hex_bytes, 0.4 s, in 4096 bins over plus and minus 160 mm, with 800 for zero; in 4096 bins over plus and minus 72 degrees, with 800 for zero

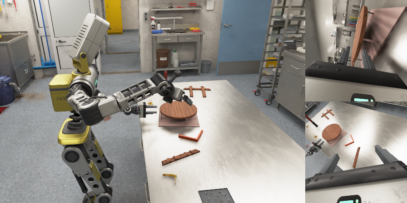R 120 492 1077, 48 64 60, 78 0 -63, 110. L 8 847 1679, 99 4 11, -4 100 0, 37. Base. Camera 926, -1 42 91, 100 1 0

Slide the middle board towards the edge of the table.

8008008008008008000007F883889B7FB7F97FDA9D800800800
